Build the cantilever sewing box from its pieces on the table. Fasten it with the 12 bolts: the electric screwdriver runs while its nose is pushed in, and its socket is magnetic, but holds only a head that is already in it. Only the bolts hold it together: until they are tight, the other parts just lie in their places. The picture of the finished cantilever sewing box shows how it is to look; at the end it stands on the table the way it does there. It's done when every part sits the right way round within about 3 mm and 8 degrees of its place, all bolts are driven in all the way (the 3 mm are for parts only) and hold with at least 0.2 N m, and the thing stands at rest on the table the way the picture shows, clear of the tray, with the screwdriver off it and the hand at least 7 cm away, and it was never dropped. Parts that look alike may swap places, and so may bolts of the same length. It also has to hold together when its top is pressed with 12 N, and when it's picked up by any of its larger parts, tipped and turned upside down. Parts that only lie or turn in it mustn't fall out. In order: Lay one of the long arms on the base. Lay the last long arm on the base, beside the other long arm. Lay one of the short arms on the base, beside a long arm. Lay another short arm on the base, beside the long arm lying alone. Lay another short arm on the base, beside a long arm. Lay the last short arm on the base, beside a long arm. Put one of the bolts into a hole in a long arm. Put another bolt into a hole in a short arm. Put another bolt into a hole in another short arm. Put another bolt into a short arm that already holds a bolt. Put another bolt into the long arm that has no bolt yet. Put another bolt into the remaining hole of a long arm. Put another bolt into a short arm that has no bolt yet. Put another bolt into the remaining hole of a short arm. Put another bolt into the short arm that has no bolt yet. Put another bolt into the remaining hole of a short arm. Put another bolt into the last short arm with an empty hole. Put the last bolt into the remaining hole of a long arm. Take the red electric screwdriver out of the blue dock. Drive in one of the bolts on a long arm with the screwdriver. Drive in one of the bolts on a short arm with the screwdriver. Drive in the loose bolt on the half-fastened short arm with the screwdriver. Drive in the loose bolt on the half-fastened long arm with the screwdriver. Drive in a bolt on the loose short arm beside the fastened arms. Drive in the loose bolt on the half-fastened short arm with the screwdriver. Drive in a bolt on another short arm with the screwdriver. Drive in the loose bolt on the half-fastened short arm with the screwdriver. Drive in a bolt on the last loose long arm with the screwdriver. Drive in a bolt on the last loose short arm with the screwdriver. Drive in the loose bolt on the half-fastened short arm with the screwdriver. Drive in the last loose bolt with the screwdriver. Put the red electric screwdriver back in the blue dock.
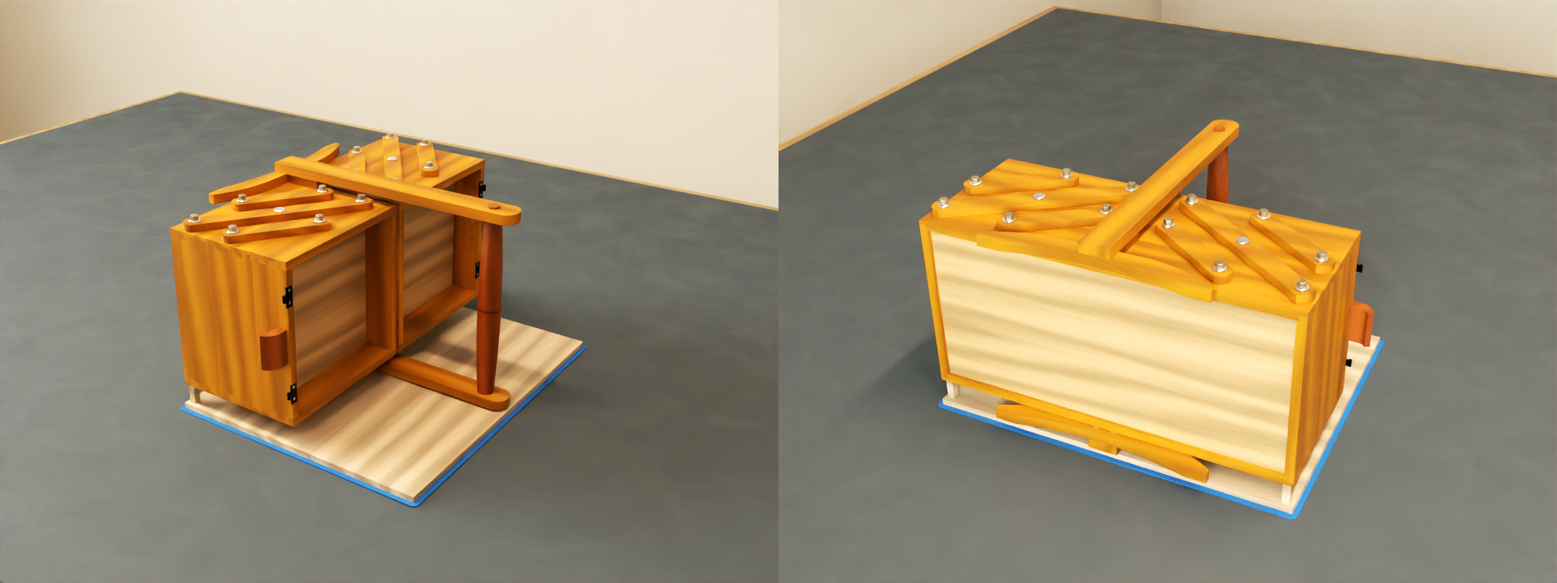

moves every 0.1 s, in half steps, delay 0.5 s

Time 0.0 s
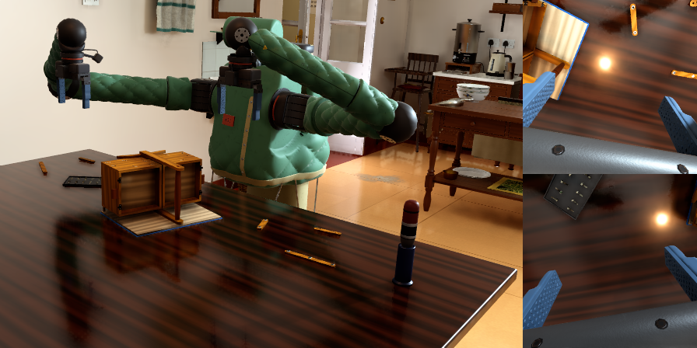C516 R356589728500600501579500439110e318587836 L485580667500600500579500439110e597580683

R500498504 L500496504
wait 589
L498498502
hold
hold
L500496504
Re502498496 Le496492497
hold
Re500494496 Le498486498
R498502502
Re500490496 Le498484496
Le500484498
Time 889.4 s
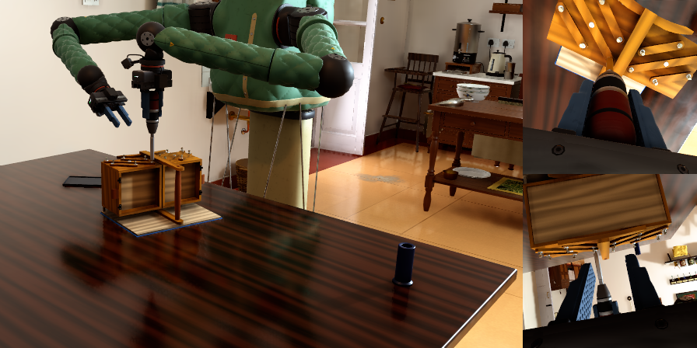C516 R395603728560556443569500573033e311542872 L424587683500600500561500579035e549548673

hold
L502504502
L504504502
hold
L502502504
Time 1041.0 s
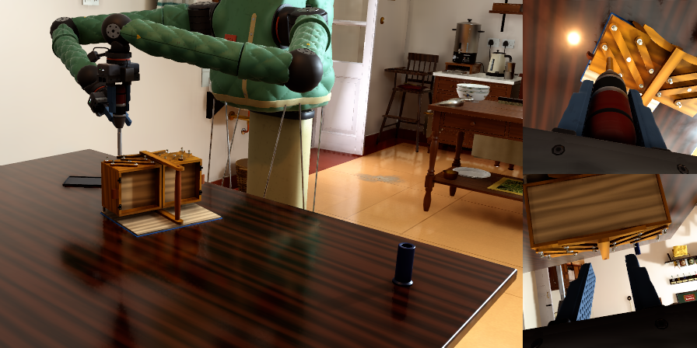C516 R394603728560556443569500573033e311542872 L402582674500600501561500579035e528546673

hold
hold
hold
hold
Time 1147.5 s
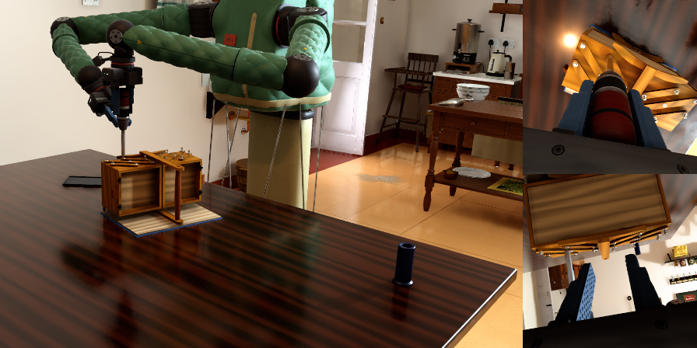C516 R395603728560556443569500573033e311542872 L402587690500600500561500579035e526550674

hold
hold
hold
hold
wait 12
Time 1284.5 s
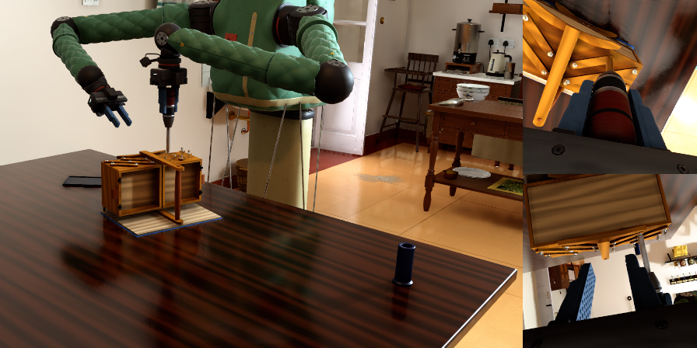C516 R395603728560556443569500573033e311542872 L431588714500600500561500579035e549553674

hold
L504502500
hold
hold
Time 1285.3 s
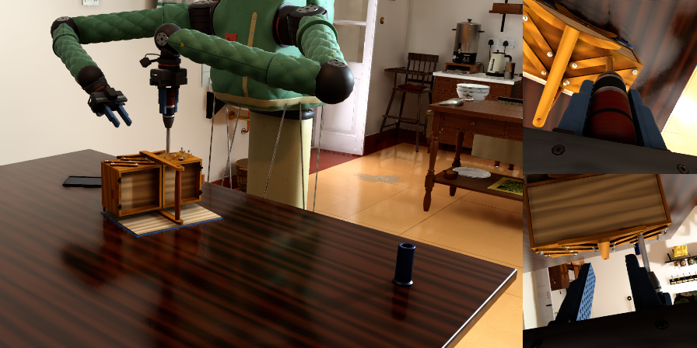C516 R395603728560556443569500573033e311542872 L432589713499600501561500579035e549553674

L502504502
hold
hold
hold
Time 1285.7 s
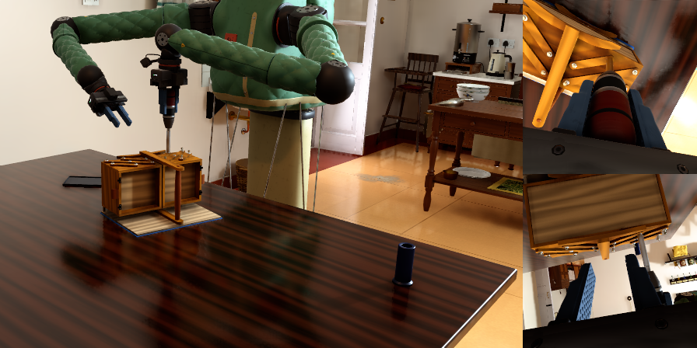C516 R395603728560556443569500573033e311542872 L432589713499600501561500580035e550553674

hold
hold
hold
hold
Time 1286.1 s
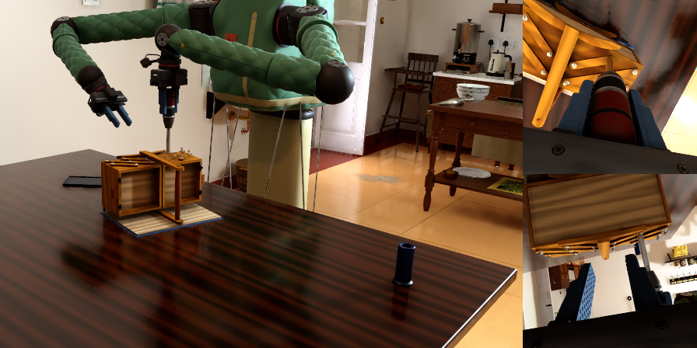C516 R395603728560556443569500573033e311542872 L432589714499600500561500579035e550553674

hold
hold
hold
hold
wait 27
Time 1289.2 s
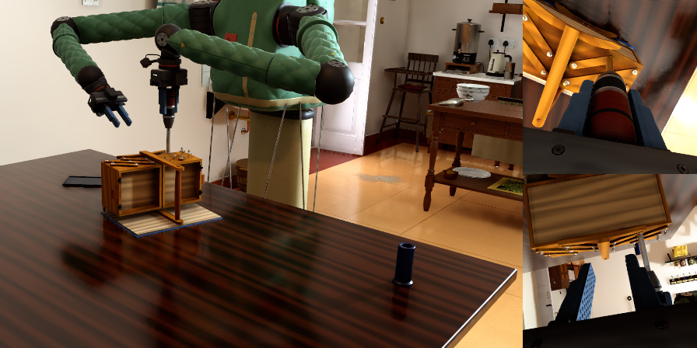C516 R395603728560556443569500573033e311542872 L432589714499600500561500579035e550553674

hold
hold
hold
hold
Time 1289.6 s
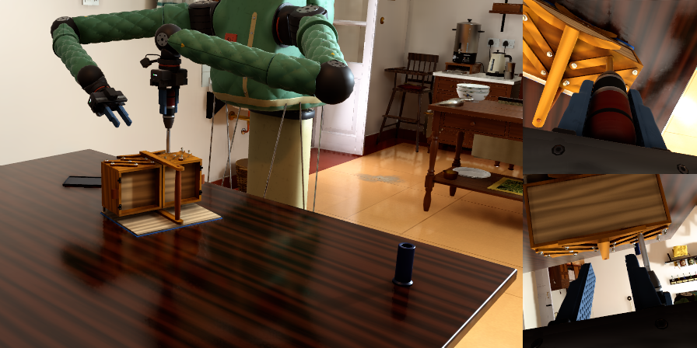C516 R395603728560556443569500573033e311542872 L432589714499600500561500579035e550553674

hold
hold
hold
hold
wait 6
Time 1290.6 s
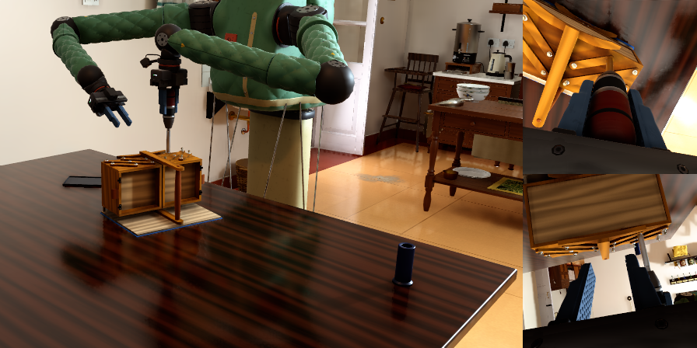C516 R395603728560556443569500573033e311542872 L432589714499600500561500579035e550553674

hold
hold
hold
hold
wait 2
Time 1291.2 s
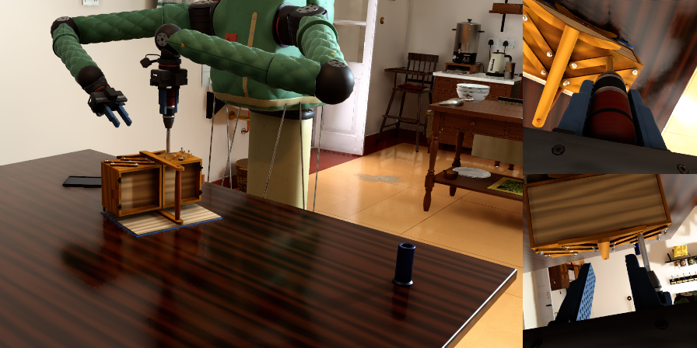C516 R395603728560556443569500573033e311542872 L432589714499600500561500579035e550553674

hold
hold
hold
hold
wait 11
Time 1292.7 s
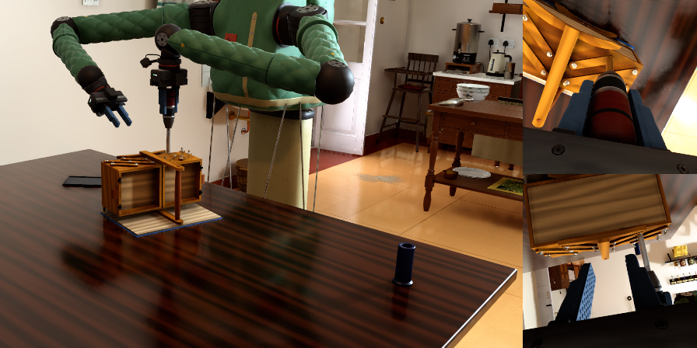C516 R395603728560556443569500573033e311542872 L432589714499600500561500579035e550553674

hold
hold
hold
hold
hold
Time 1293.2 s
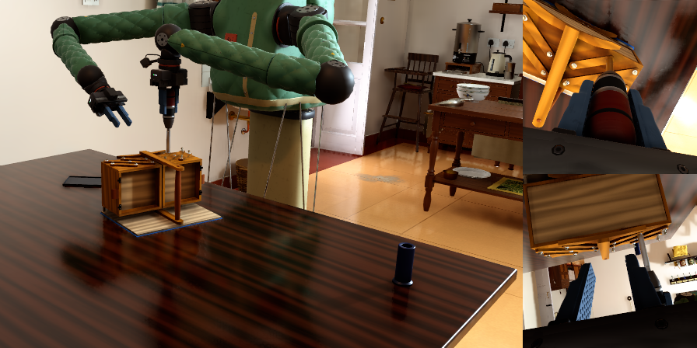C516 R395603728560556443569500573033e311542872 L432589714499600500561500579035e550553674

hold
hold
hold
hold
hold
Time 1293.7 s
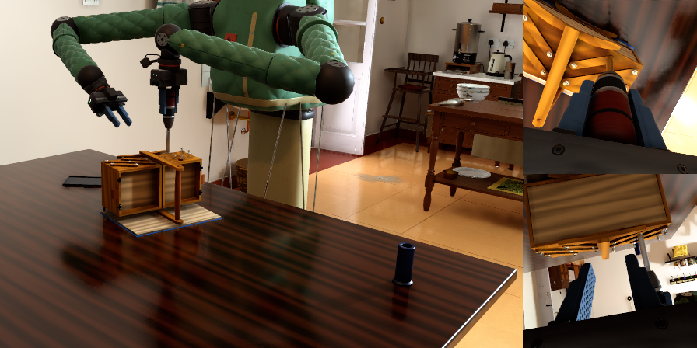C516 R395603728560556443569500573033e311542872 L432589714499600500561500579035e550553674

hold
hold
hold
hold
hold
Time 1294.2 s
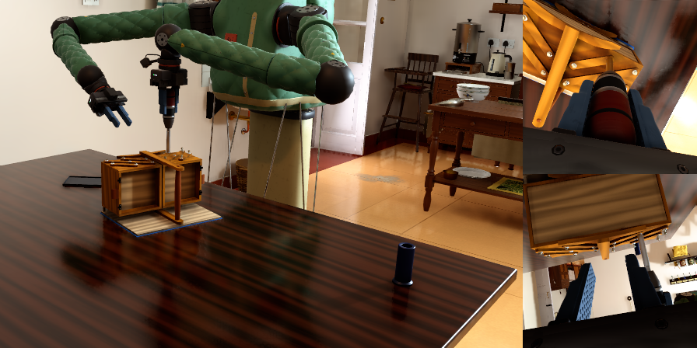C516 R395603728560556443569500573033e311542872 L432589714499600500561500579035e550553674

hold
hold
hold
hold
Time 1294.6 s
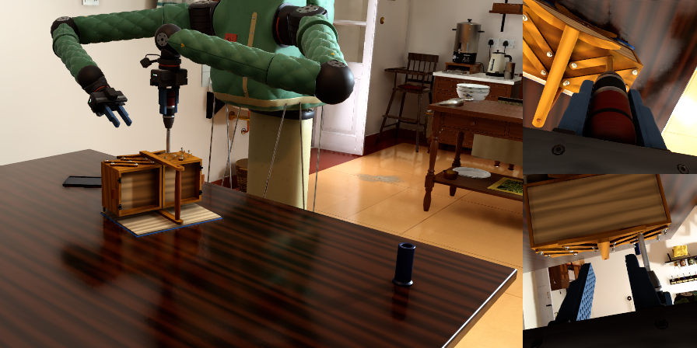C516 R395603728560556443569500573033e311542872 L432589714499600500561500579035e550553674

hold
hold
hold
hold
hold
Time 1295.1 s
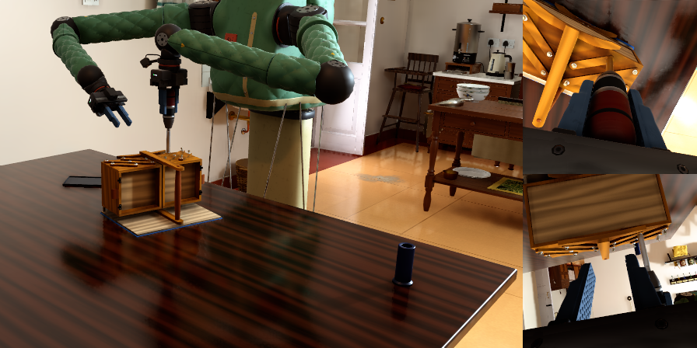C516 R395603728560556443569500573033e311542872 L432589714499600500561500579035e550553674

hold
hold
hold
hold
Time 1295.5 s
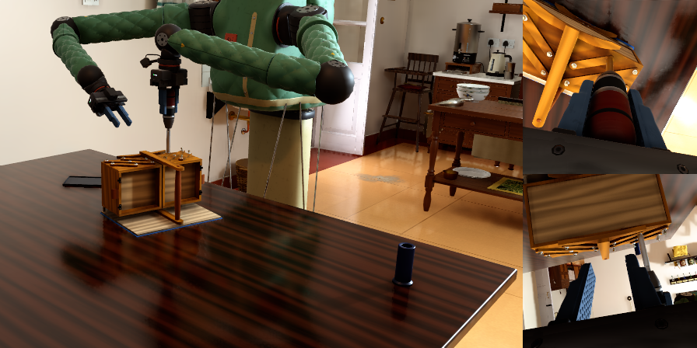C516 R395603728560556443569500573033e311542872 L432589714499600500561500579035e550553674

hold
hold
hold
hold
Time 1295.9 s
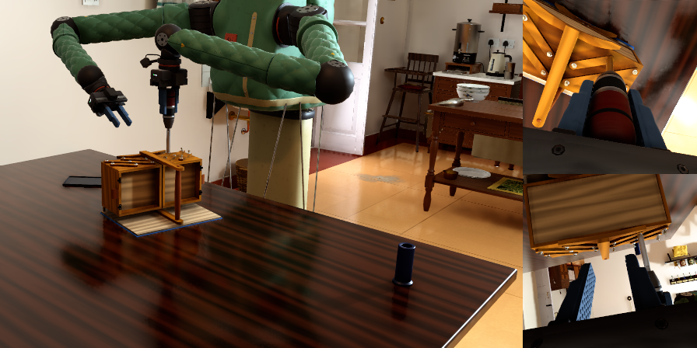C516 R395603728560556443569500573033e311542872 L432589714499600500561500579035e550553674

hold
hold
hold
hold
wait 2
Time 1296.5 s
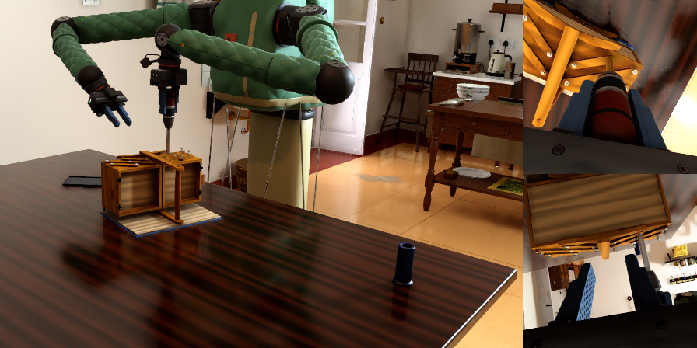C516 R395603728560556443569500573033e311542872 L432589714499600500561500579035e550553674

hold
hold
hold
hold
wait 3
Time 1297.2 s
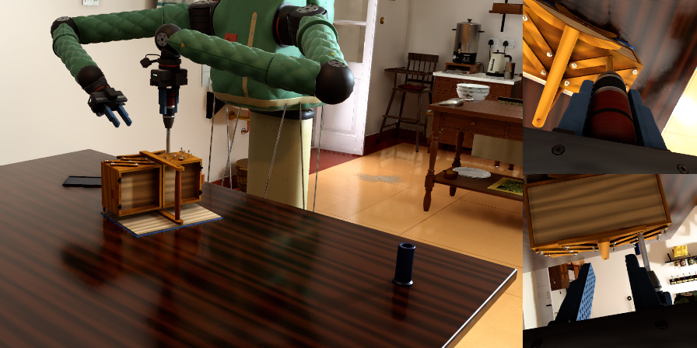C516 R395603728560556443569500573033e311542872 L432589714499600500561500579035e550553674

hold
hold
hold
hold
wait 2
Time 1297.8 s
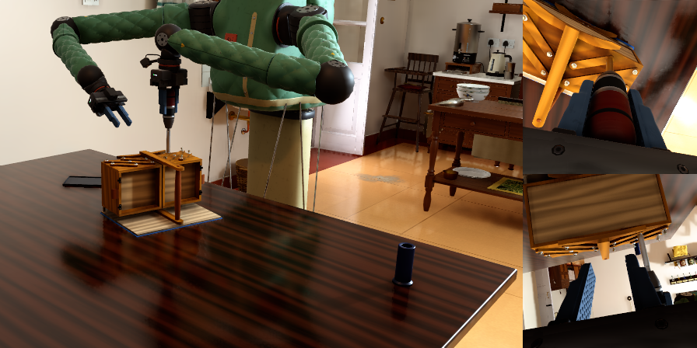C516 R395603728560556443569500573033e311542872 L432589714499600500561500579035e550553674

hold
hold
hold
hold
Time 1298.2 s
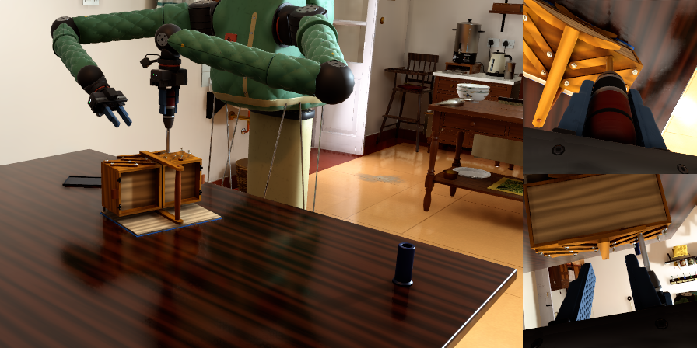C516 R395603728560556443569500573033e311542872 L432589714499600500561500579035e550553674

hold
hold
hold
hold
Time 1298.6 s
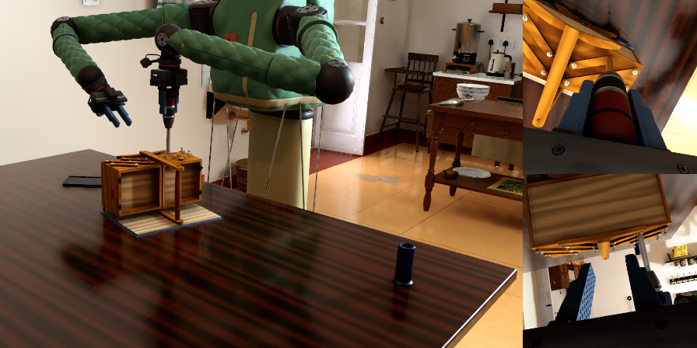C516 R395603728560556443569500573033e311542872 L432589714499600500561500579035e550553674

hold
hold
hold
hold
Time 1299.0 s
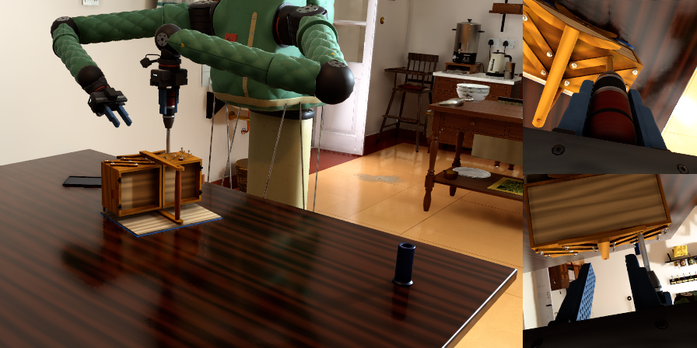C516 R395603728560556443569500573033e311542872 L432589714499600500561500579035e550553674

hold
hold
hold
hold
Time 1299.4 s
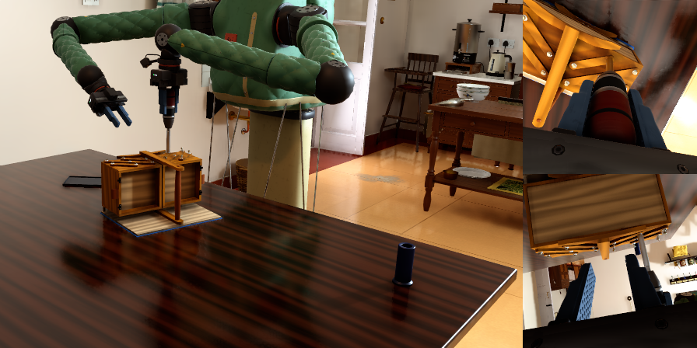C516 R395603728560556443569500573033e311542872 L432589714499600500561500579035e550553674

hold
hold
hold
hold
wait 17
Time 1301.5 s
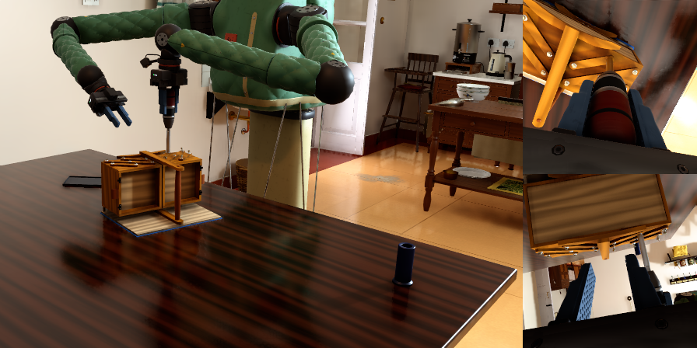C516 R395603728560556443569500573033e311542872 L432589714499600500561500579035e550553674

hold
hold
hold
hold
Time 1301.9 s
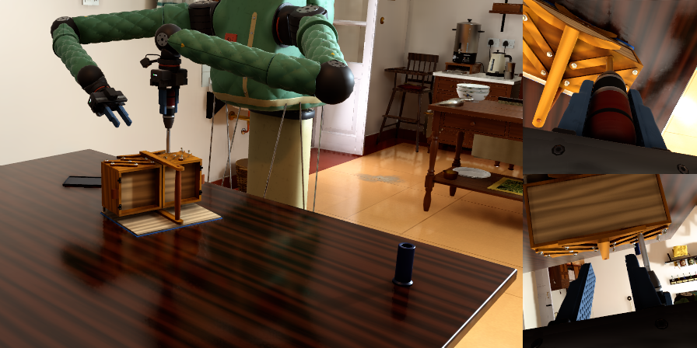C516 R395603728560556443569500573033e311542872 L432589714499600500561500579035e550553674

hold
hold
hold
hold
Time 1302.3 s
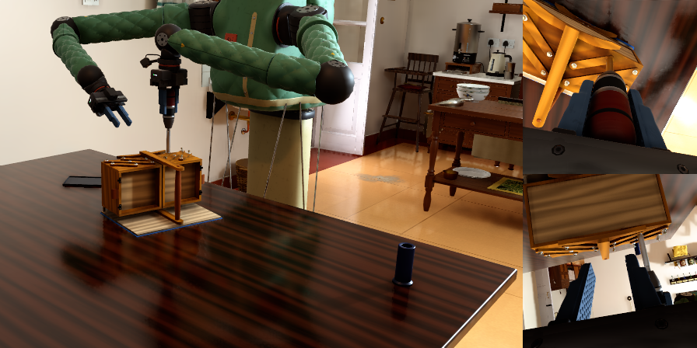C516 R395603728560556443569500573033e311542872 L432589714499600500561500579035e550553674

hold
hold
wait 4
L502494500
L502480500e492490497
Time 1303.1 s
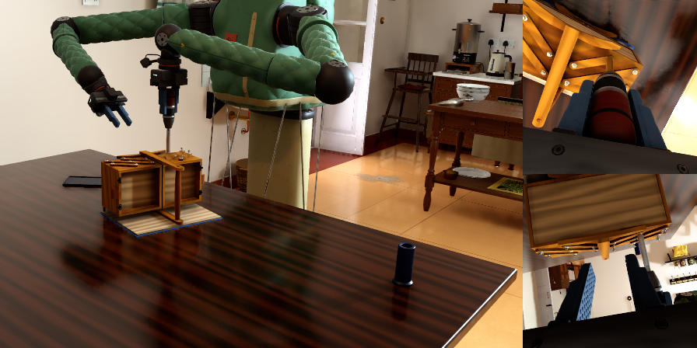C516 R395603728560556443569500573033e311542872 L432589714499600500561500579035e550553674

L511470509
L527462521
L540468529
L546478533
L542490529
L531496520
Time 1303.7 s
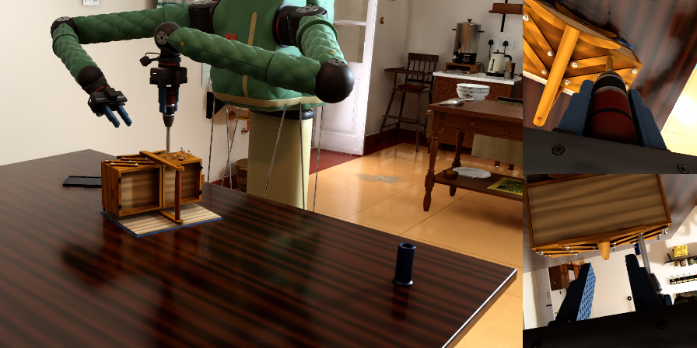C516 R395603728560556443569500573033e311542872 L432587713500600501561500579035e549552673

L518498512
hold
hold
hold
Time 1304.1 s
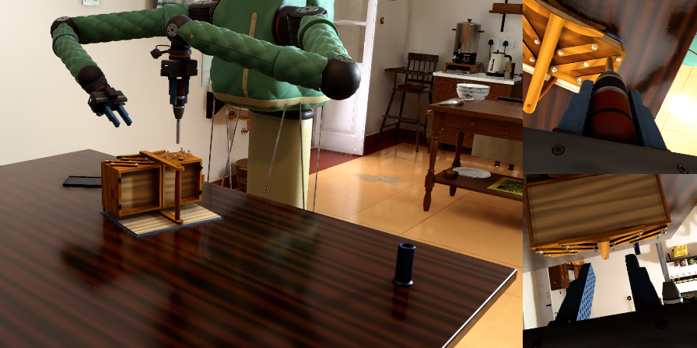C516 R395602728560556443569500573033e311541872 L440582720499600500561500579035e554550673

hold
hold
hold
hold
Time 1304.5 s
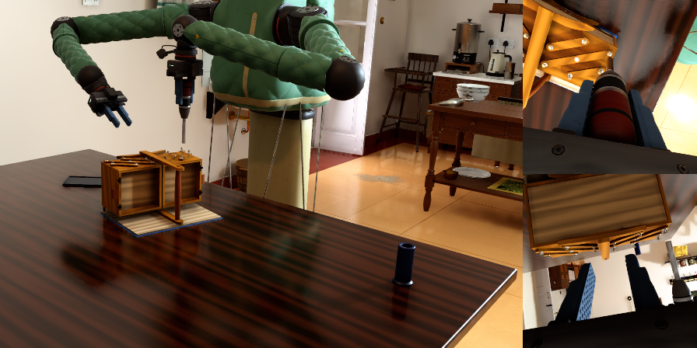C516 R395603728560556443569500573033e311542872 L442582721499600500561500579035e556550674

hold
hold
L502496502
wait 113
L496502502
L492510503
L492510503
L498506502
L502504502
L502504502
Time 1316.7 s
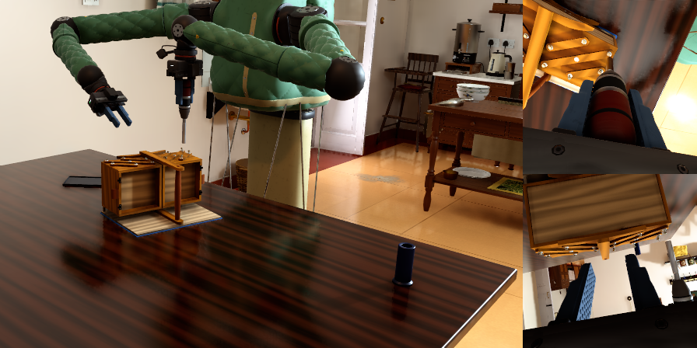C516 R395603728560556443569500573033e311542872 L442582721499600500561500579035e556550674

L502500502
L502498502
L504498502
hold
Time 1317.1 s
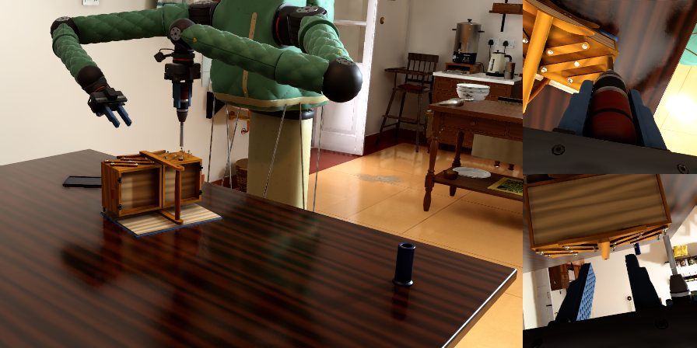C516 R395603728560556443569500573033e311542872 L441585722500600500561500579035e555551674

L506498501
L508498501
L506500501
hold
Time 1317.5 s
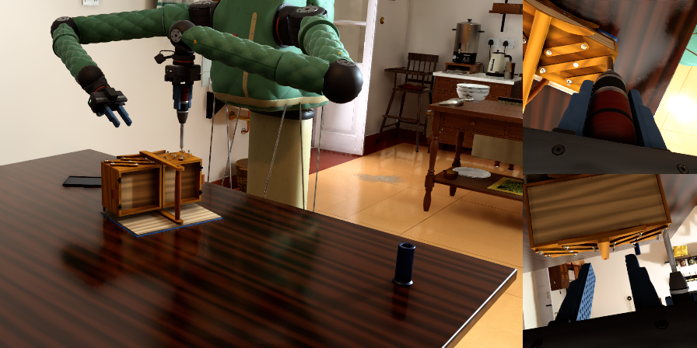C516 R395603728560556443569500573033e311542872 L441586722499600500561500579035e555552674

L502502500
hold
L502500502
Le496498498
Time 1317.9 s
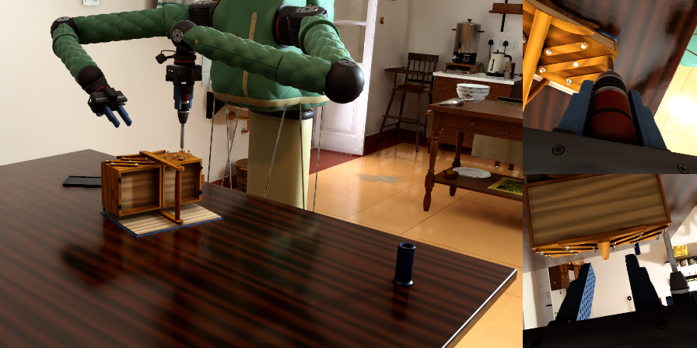C516 R395603728560556443569500573033e311542872 L442586722498600500561501579035e556552674

hold
hold
hold
hold
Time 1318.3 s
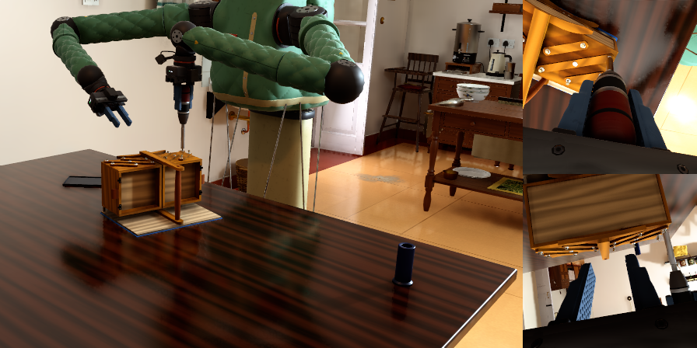C516 R395603728560556443569500573033e311542872 L442587722499600501561500579035e556552674

hold
hold
hold
hold
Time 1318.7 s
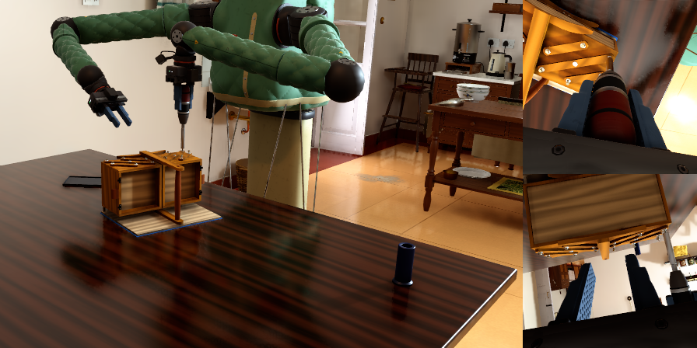C516 R395603728560556443569500573033e311542872 L442587722499600500561500579035e556551674

hold
hold
hold
hold
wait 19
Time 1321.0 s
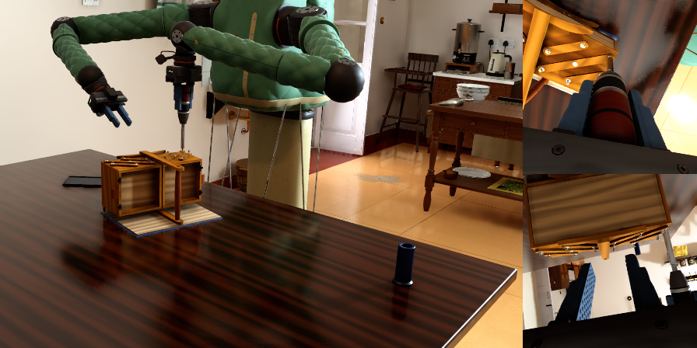C516 R395603728560556443569500573033e311542872 L442587722499600500561500579035e556551674

hold
hold
hold
hold
hold
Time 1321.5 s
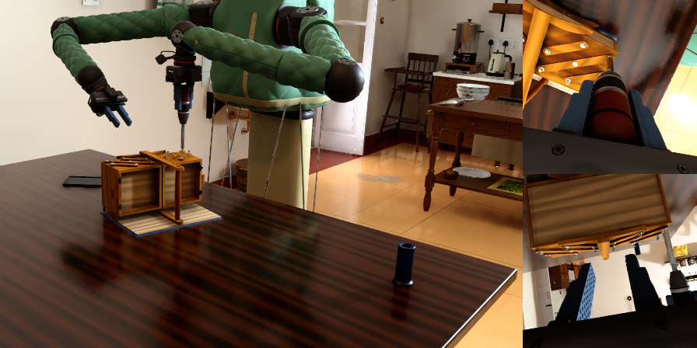C516 R395603728560556443569500573033e311542872 L442587722499600500561500579035e556551674

hold
hold
hold
hold
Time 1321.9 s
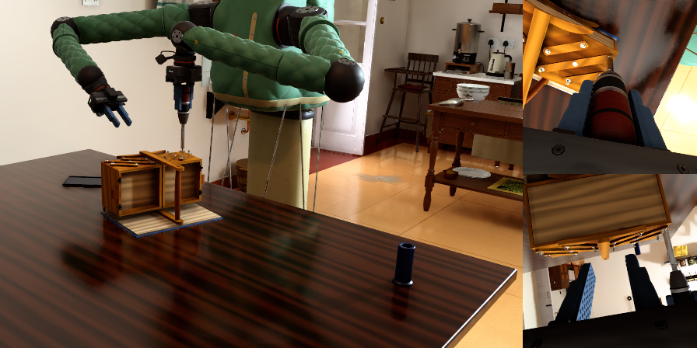C516 R395603728560556443569500573033e311542872 L442587722499600500561500579035e556551674

hold
hold
hold
hold
hold
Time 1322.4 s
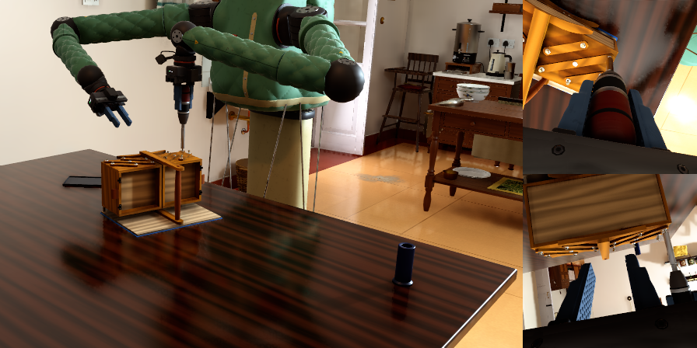C516 R395603728560556443569500573033e311542872 L442587722499600500561500579035e556551674

hold
hold
hold
hold
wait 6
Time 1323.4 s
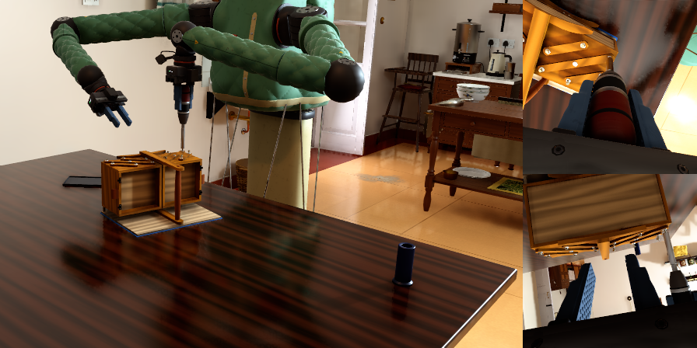C516 R395603728560556443569500573033e311542872 L442587722499600500561500579035e556551674

hold
hold
hold
hold
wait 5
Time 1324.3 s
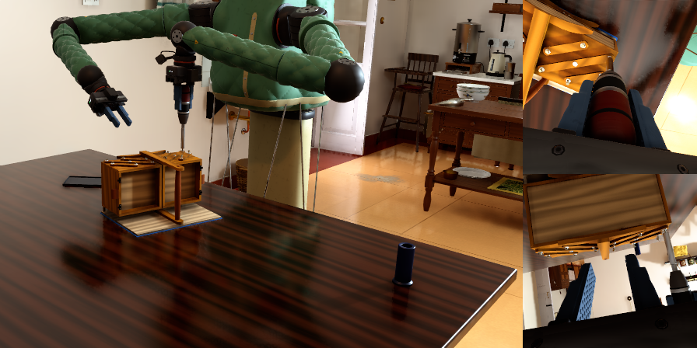C516 R395603728560556443569500573033e311542872 L442587722499600500561500579035e556551674

hold
hold
hold
hold
hold
